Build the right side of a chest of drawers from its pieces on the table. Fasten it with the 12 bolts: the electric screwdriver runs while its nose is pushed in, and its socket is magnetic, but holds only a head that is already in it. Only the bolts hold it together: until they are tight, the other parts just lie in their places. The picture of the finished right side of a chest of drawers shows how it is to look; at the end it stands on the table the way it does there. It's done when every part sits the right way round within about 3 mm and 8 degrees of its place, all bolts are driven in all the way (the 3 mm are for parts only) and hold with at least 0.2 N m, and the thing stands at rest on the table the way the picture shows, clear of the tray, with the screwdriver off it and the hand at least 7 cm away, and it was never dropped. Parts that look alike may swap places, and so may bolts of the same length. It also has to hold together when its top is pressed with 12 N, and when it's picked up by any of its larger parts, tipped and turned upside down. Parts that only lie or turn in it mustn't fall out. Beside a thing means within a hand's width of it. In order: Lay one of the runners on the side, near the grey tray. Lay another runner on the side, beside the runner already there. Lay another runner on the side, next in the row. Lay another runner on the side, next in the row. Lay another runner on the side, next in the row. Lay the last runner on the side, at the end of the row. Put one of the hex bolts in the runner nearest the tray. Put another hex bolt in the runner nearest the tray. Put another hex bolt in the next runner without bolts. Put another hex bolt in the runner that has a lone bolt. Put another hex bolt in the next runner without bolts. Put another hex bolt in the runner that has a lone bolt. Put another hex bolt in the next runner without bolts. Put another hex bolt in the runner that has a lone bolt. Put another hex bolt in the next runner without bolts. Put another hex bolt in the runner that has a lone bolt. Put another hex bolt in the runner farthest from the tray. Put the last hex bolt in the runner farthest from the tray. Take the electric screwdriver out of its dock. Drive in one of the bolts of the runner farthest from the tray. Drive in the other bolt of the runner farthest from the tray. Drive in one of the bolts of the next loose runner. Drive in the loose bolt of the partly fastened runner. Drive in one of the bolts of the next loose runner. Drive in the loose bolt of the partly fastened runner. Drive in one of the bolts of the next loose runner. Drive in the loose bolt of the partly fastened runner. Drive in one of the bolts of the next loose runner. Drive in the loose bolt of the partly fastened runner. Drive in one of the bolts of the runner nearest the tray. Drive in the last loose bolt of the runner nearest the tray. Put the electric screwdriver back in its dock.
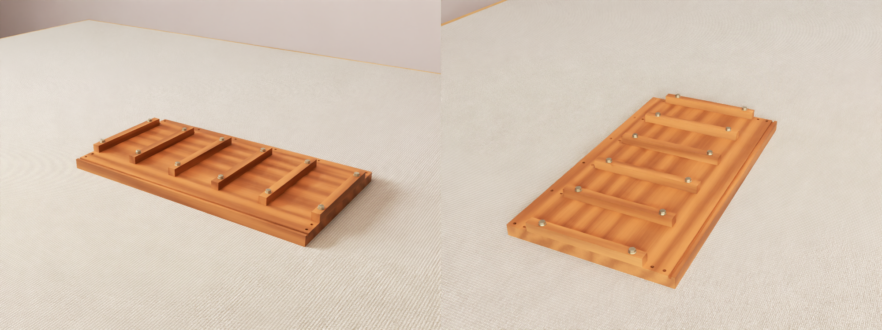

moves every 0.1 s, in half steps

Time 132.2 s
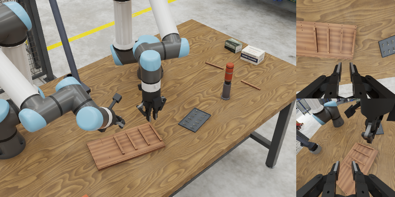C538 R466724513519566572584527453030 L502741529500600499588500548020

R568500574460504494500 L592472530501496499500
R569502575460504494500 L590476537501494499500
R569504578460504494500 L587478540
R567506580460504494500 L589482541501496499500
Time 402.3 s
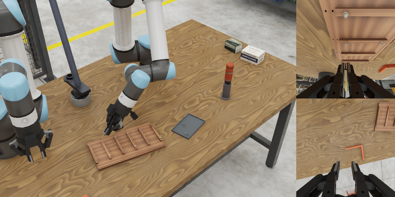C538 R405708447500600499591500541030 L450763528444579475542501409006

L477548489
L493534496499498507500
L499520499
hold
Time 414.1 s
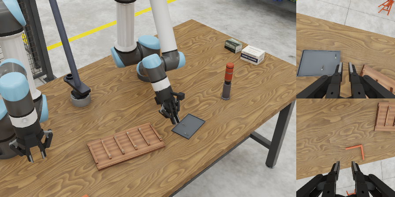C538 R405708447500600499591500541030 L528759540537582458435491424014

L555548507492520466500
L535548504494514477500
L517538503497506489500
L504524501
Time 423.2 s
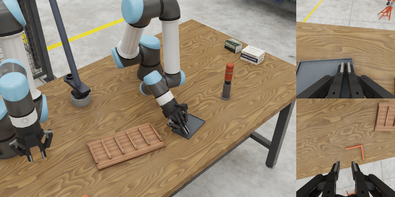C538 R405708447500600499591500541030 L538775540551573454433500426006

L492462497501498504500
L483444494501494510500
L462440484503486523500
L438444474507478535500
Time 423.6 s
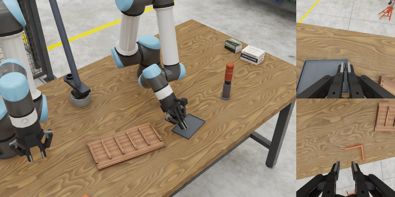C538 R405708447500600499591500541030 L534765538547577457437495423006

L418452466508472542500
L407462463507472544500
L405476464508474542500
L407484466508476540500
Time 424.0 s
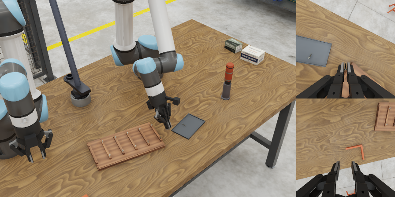C538 R405708447500600499591500541030 L515757530528591469458483411006

L410488466507476541500
L408492464507476541500
L410496460505476540500
L410500457505478540500
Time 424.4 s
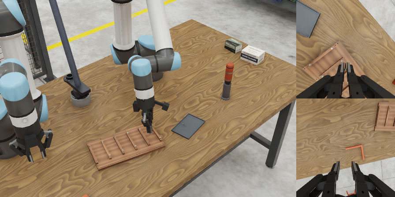C538 R405708447500600499591500541030 L495755522506597477481479404006

L408502459505478540500
L408502459505476540500
L407504460505476540500
L404504460504476541500
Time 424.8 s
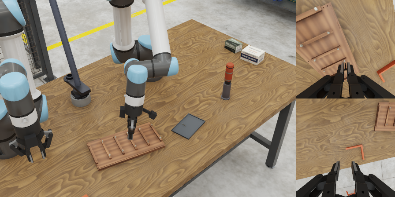C538 R405708447500600499591500541030 L474755514483597481505481402006

L404508463505476542500
L405518464505474542500
L411526464505472545500
L417534467505472545500
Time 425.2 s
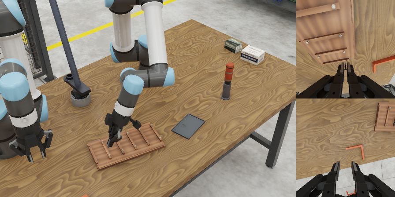C538 R405708447500600499591500541030 L454757506458588479529491405006

L435542471504478538500
L459548479501484527500
L479546487500492517500
L492536494
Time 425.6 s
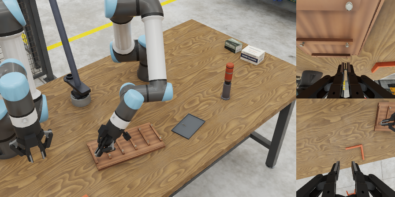C538 R405708447500600499591500541030 L443766501444579476542502409006

L499520499
hold
L503502500499498501500
hold
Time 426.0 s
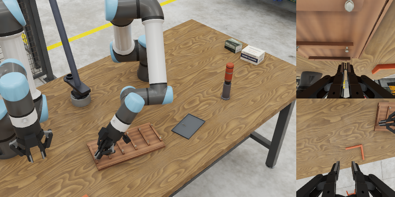C538 R405708447500600499591500541030 L443769501443578475542501409006

L500502500
hold
hold
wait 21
L501504501497500500500
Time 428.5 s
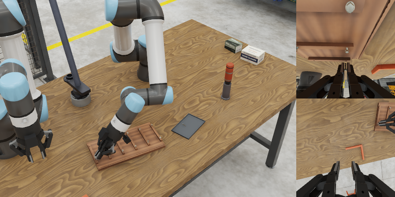C538 R405708447500600499591500541030 L443769501443578474542501409006

L501508501496500501500
L500508500496500501500
L500506500
L500504500
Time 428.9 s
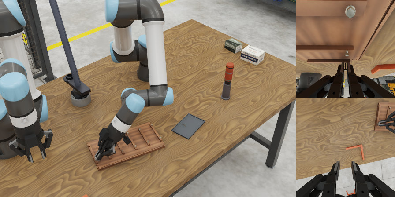C538 R405708447500600499591500541030 L443771501443577472542499409006

hold
hold
L501502499
hold
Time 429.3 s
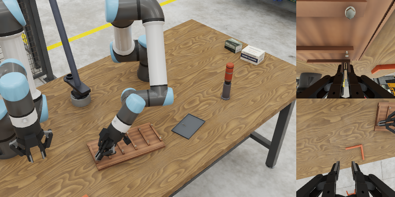C538 R405708447500600499591500541030 L443771501443577472542499409006

hold
L500502500
L500502500
L500502500
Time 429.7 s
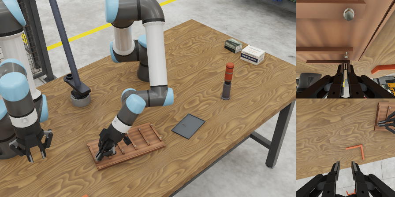C538 R405708447500600499591500541030 L443771501443577472542499409006

hold
hold
hold
hold
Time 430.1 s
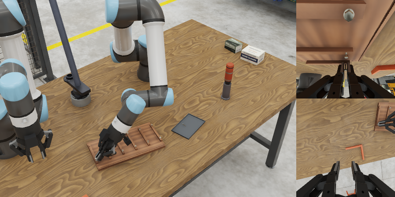C538 R405708447500600499591500541030 L443771501443577472542499409006

hold
hold
hold
hold
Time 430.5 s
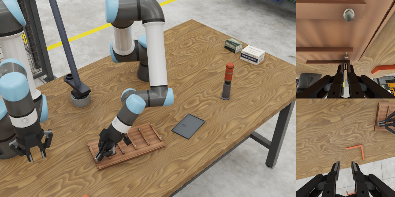C538 R405708447500600499591500541030 L443771501443577472542499409006

hold
hold
hold
hold
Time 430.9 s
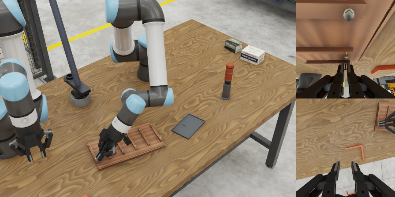C538 R405708447500600499591500541030 L443771501443577472542499409006

hold
hold
hold
hold
hold
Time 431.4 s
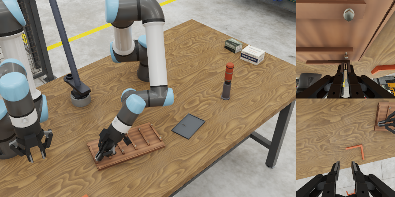C538 R405708447500600499591500541030 L443771501443577472542499409006

hold
hold
L499502499
hold
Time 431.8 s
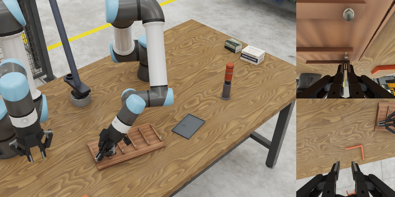C538 R405708447500600499591500541030 L443771501443577472542499409006

L500502500
L500502500500500500508
hold
hold
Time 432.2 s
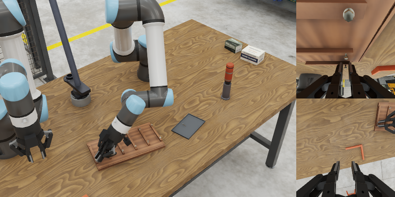C538 R405708447500600499591500541030 L443772501443577472542499409015

hold
L500494500
L499484501
L503466503500502497500
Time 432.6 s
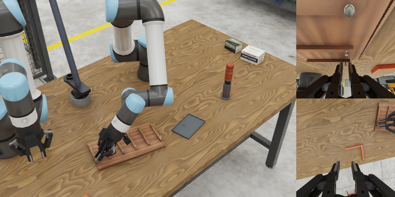C538 R405708447500600499591500541030 L443769501443577473542499409014

L510448507500504494500
L527438516499510484500
L554446531496518467500
L573454543493524456500
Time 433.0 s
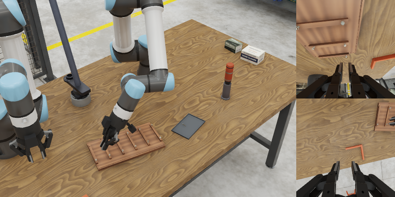C538 R405708447500600499591500541030 L452757506454585475532490406014

L579470551495526452500
L582482554496526453500
L589492556496524453500
L594498556496522453500
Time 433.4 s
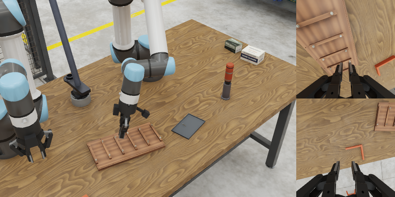C538 R405708447500600499591500541030 L470754518481595477509478403014

L593500554496522456500
L590502554497522458500
L593502557496522456500
L593502557496522456500
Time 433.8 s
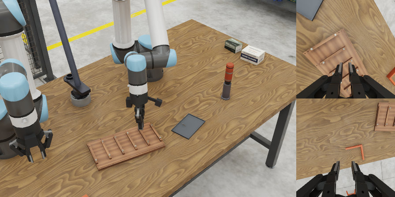C538 R405708447500600499591500541030 L490753530506596474485475404014

L592506556496522456500
L593510554496522456500
L590510551496522456500
L592510550495522455500
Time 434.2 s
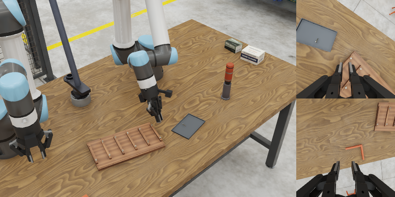C538 R405708447500600499591500541030 L510755541530589467461480410014

L586512547495522455500
L585520548493524453500
L583532550493524450500
L572544544493522453500
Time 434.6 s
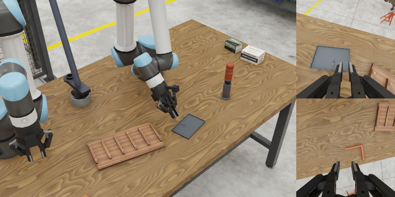C538 R405708447500600499591500541030 L528760552551574456441492420014

L552554533495518463500
L532552521497510475500
L515542513497504486500
L507528507
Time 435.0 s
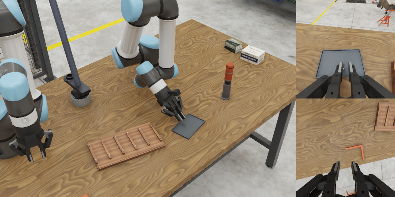C538 R405708447500600499591500541030 L534769556557565450435500424014

L503514503
hold
hold
hold
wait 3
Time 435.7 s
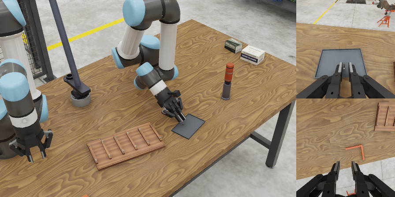C538 R405708447500600499591500541030 L534770556558564450435500424014

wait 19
L500502500500500500497
L504512501
L508520500500498500496
L508520500
